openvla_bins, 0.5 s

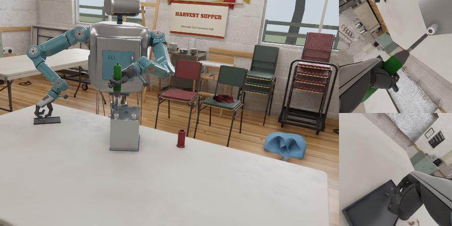R -749 30 1813, -12 95 28, -78 9 -62, 3, tips 18 34 106, 18 60 108, 6 44 74. L -243 -128 1381, -10 49 -87, 99 -4 -14, 0, tips 19 -62 117, 22 -68 124, 5 -38 120. Base. Camera 1459, 7 -94 -33

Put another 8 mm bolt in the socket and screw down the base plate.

132 144 122 129 120 125 8 128 128 128 128 128 128 128 128 128 128 128 128 128 128 128 0 127 128 128 128 128 128 128 128 128 128 128 128
